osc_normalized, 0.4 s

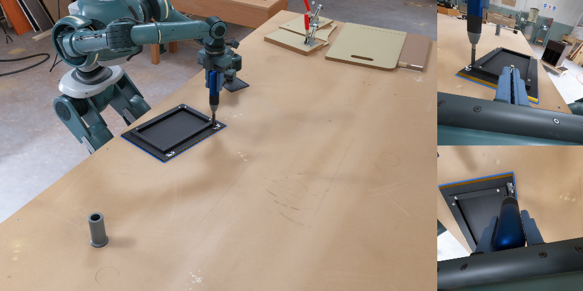R 520 -74 181, 0 -1 -100, 99 -17 0, 35. L 419 71 91, 1 -100 -3, -100 -1 0, 2. Base. Camera 1247 -1395 991, -39 72 -58, 88 48 2

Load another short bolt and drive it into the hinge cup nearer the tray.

[0.000, 0.000, -0.037, 0.000, 0.000, 0.000, 1.00, 0.000, 0.000, 0.000, 0.000, 0.000, 0.000, 0.91, 0.000, 0.000, 0.000]
